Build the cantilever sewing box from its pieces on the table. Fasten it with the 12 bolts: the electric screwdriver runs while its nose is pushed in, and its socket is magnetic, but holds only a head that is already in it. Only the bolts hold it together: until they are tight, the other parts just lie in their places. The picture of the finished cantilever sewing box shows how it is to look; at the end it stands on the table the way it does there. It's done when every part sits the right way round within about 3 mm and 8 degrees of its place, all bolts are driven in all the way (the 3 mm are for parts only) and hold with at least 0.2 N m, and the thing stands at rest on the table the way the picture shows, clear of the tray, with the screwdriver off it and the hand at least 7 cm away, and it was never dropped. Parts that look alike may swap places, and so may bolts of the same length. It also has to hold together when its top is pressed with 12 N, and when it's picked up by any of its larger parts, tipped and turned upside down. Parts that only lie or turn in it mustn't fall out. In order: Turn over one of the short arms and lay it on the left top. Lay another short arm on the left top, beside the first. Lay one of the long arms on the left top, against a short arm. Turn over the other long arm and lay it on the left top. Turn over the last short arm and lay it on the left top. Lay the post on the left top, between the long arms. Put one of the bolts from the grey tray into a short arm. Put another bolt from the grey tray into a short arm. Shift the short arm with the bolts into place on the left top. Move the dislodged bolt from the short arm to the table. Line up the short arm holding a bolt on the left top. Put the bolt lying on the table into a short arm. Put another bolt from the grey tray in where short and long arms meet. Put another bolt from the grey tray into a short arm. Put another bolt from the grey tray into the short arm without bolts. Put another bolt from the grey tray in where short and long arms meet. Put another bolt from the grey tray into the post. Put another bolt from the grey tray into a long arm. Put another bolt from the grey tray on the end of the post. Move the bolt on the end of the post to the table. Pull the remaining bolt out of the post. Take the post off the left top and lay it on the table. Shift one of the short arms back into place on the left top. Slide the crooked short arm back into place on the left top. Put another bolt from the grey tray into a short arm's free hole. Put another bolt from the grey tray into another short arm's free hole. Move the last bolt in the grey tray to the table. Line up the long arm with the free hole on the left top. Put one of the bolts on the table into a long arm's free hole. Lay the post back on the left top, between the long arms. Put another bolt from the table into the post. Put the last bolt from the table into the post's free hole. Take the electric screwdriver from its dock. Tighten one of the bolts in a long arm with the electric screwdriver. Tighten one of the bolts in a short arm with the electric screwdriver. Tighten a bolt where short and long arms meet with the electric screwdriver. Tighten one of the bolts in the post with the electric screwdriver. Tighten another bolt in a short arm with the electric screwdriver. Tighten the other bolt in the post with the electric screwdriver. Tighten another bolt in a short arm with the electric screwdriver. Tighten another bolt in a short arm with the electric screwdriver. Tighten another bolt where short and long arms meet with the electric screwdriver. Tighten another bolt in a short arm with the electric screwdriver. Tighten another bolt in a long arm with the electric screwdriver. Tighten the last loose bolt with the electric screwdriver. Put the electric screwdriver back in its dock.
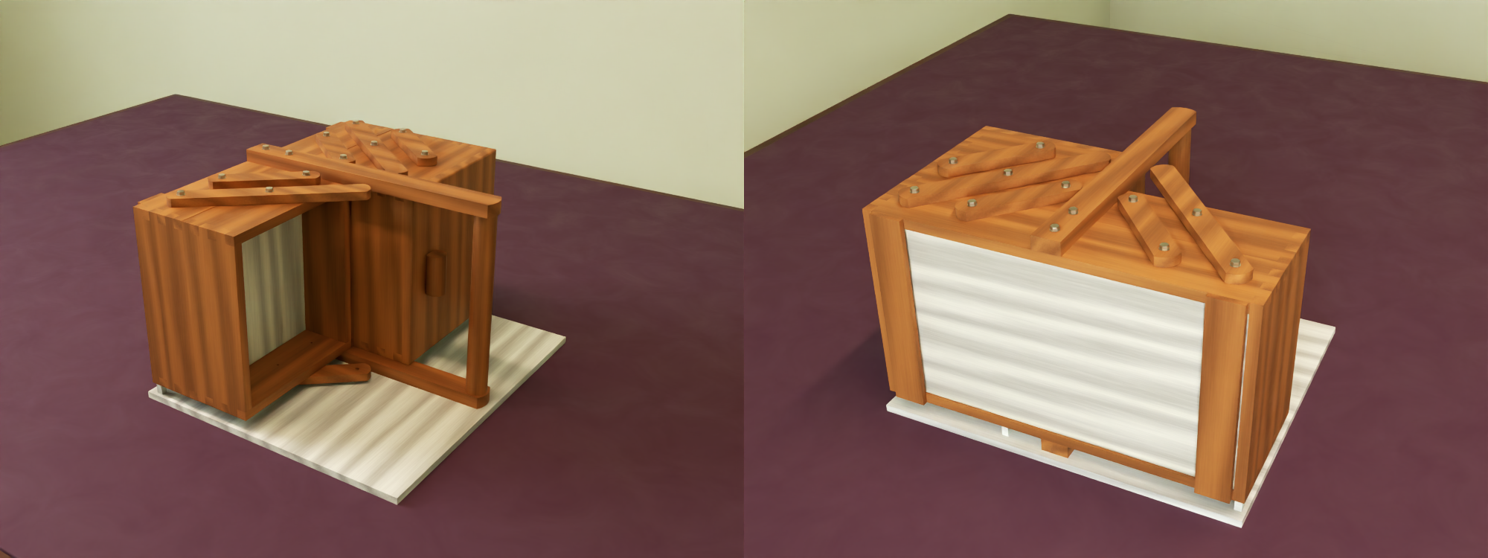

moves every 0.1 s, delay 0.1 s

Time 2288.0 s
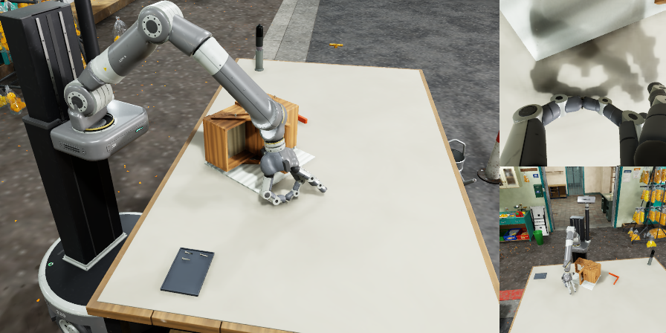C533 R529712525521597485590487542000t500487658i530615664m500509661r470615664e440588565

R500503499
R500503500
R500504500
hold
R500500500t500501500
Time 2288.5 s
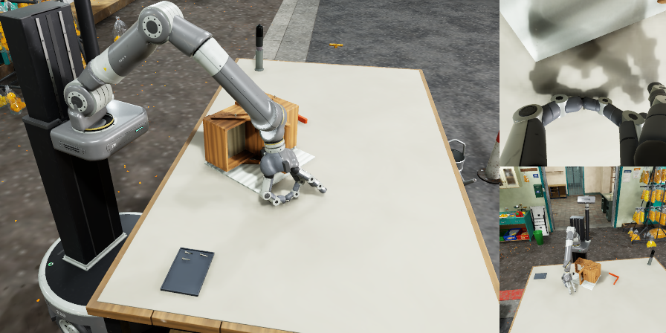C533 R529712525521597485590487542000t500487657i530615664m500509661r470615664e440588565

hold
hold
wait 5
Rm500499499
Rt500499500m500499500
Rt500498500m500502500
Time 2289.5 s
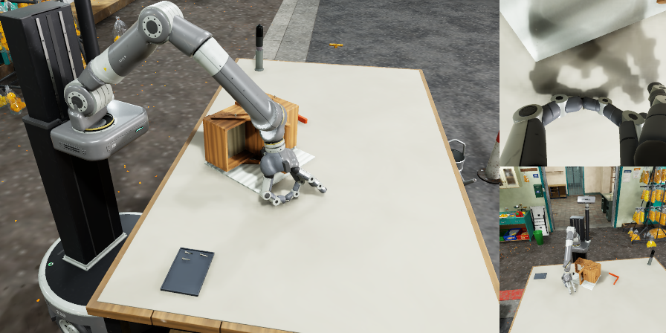C533 R529712525521597485590487542000t500487658i530615664m500509661r470615664e440588565

Rt500497500m500503500
Rt500497500
hold
Rt500497501m500501500
Rm500501500
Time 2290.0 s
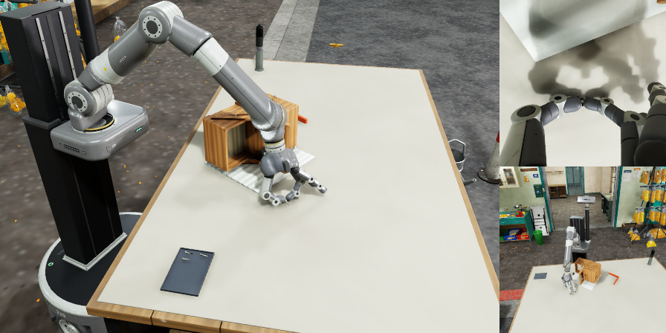C533 R529712525521597485590487542004t500485657i530615664m500512661r470615664e440588565

R500499500t500497501
R500498500
R500496500
R500493500t500501500i500505497m500501500r500504497
R500493500i500507495r500507495
Rt500502500i500507495r500507494
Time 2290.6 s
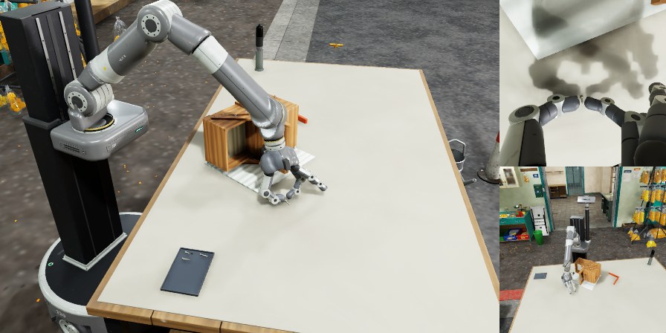C533 R529710525521597485590487542007t500483658i530618662m500513661r470617663e439587565

Ri500504496r500505496
Rr500503497
hold
Rm500500499e498500494
Ri500501499
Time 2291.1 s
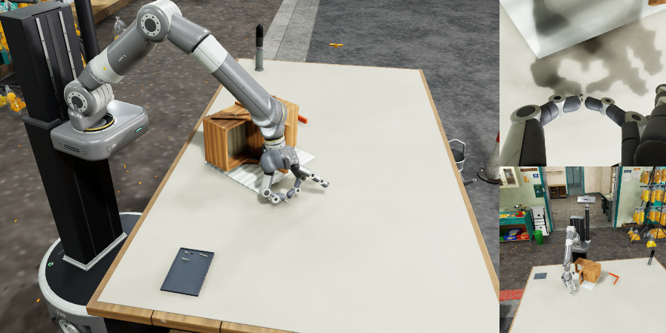C533 R529710525521597485590487542006t500484658i530624658m500513661r470624657e439587565

hold
hold
hold
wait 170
R500498500
R500495500
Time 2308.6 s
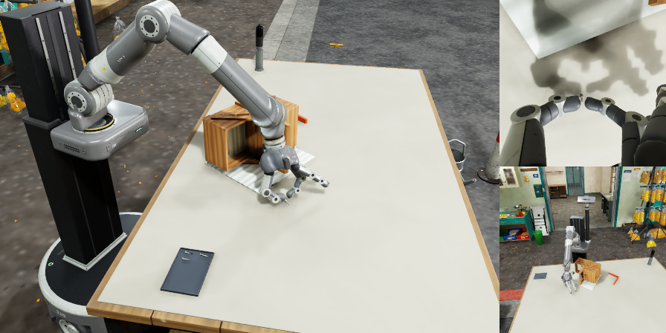C533 R529710525521597485590487542006t500484658i530624657m500513660r470624657e439587564

R500490501
R499483503
R497474505500499501500
R496464507501498501500
R496457509501498501500
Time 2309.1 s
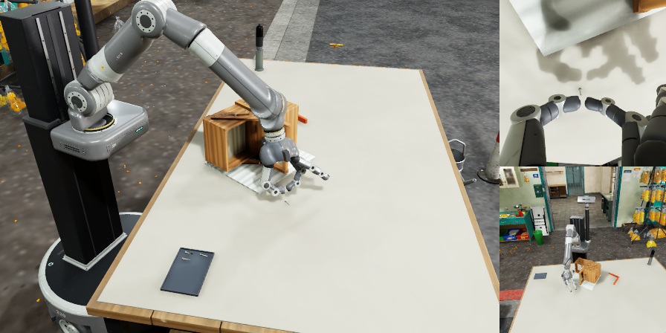C533 R529702526520597485590487542006t500484658i530624657m500513660r470624657e435583565

R495454511501498501500
R495453513501497501500
R495453513501497502500
R494454515501497502500
R493457518501497502500
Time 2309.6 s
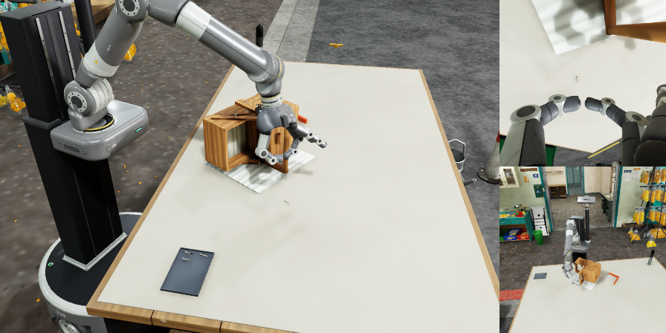C533 R526677533520597488588488547006t500484658i530624657m500513660r470624657e425573569

R491462521501496503500
R490470526501494503500
R488479531502493503500
R485487537502492504500
R483493541502491505500
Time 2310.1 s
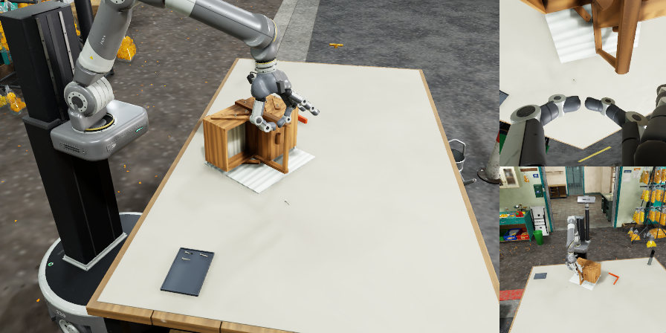C533 R521658546517598492583490555006t500484658i530624657m500513660r470624657e415567575

R482497544502491505500
R480499544502490505500
R479499545502490505500
R480499546502490505500
R480499547501490505500
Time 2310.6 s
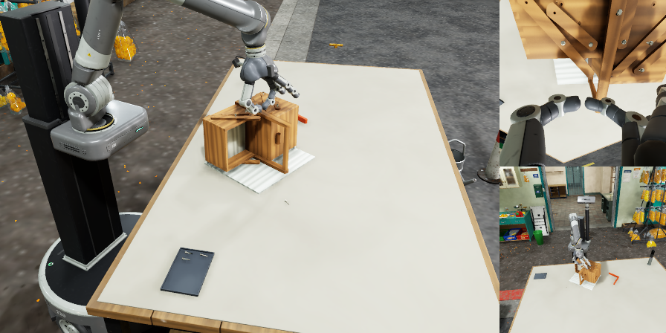C533 R510656571510599497572494569006t500484658i530624657m500513660r470624657e407562581

R481501546501491505500
R483503542501491505500
R486505536501492505500
R489507528501494504500
R492507519501496502500
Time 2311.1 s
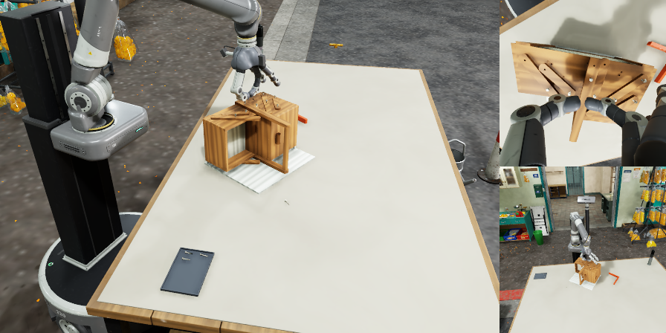C533 R500657595502600500559499581006t500484658i530624657m500513660r470624657e404561585

R496506510500498501500
R498504504
hold
hold
R500500500
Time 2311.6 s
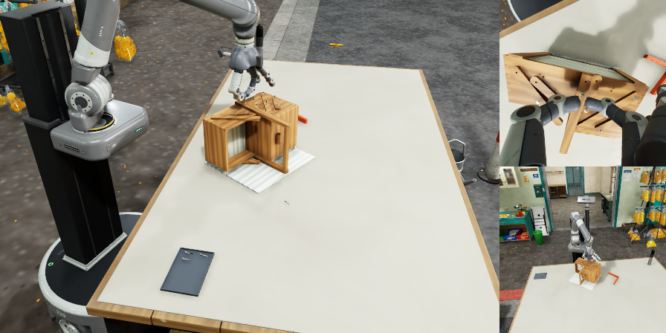C533 R498660600500600500556500583006t500484658i530624657m500513660r470624657e404561587

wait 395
R500502500
R500507499501499500500
R500509499
R500506500500500500500
R500503501
